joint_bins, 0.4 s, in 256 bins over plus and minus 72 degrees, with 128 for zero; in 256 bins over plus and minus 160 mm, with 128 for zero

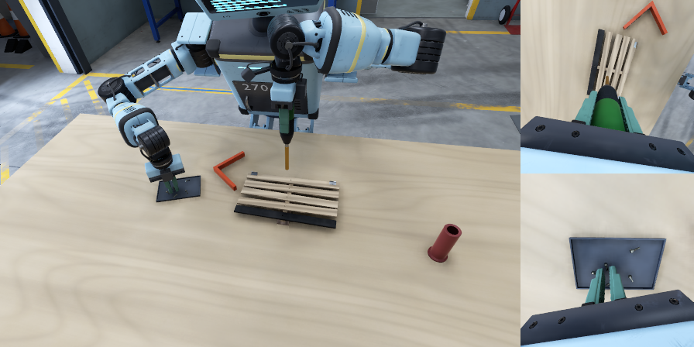R joints 97 54 -77 111 75 -89 22, 475 -267 19, 0 0 -100, -56 83 0, 10. L joints 146 32 -87 101 114 -101 -18, 461 123 316, 1 0 -100, -100 1 -1, 37. Torso joints 353. Base. Camera 1078 236 767, -68 -21 -70, -23 97 -7

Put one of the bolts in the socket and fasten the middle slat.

127 128 128 127 127 129 128 22 128 128 128 128 128 128 128 0 128 128 128 128
